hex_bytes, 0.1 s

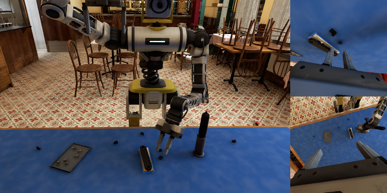R -135 72 672, 0 100 0, 100 0 4, 110. L 80 543 594, -34 82 -46, 81 0 -59, 28. Base. Camera 588, 1 44 90, 100 -2 0

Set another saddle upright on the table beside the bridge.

8008008008008008000008077FD817800800800C59800800800
